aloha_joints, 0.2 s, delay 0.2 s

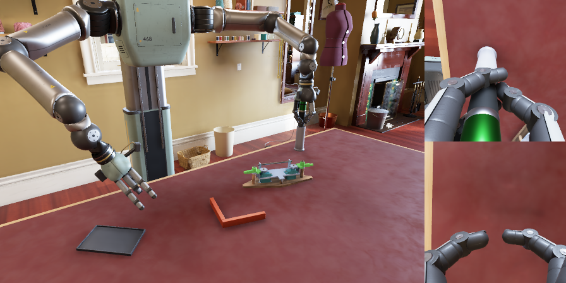R joints 56 59 -87 88 -50 12 114, 474 -263 818, 0 50 -86, 100 0 0, 15, tips 0 -17 129, 23 102 129, 0 16 131, -23 103 129. L joints 89 74 -111 90 -64 0 -75, 472 518 908, 5 -2 -100, 100 0 5, 23, tips 0 8 144, 23 5 140, 0 -33 149, -23 2 142. Torso joints 826. Base. Camera 1247 -474 1256, -79 51 -35, 55 84 -2
[1.551, 1.293, -1.942, 1.563, -1.121, 0.000, -1.303, 0.18, 0.000, 0.008, 0.144, 0.023, 0.005, 0.140, 0.000, -0.033, 0.149, -0.023, 0.002, 0.142, 0.973, 1.029, -1.511, 1.537, -0.875, 0.203, 1.989, 0.12, 0.000, -0.017, 0.129, 0.023, 0.102, 0.129, 0.000, 0.016, 0.131, -0.023, 0.103, 0.129, 0.826, 0.000, 0.000, 0.000]

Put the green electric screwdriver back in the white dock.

[1.545, 1.291, -1.943, 1.559, -1.115, 0.001, -1.305, 0.06, 0.000, -0.007, 0.137, 0.023, 0.005, 0.140, 0.000, -0.006, 0.141, -0.023, 0.001, 0.143, 0.972, 1.029, -1.511, 1.537, -0.875, 0.203, 1.988, 0.12, 0.000, -0.017, 0.129, 0.023, 0.102, 0.130, 0.000, 0.016, 0.131, -0.023, 0.102, 0.130, 0.826, 0.000, 0.000, 0.000]
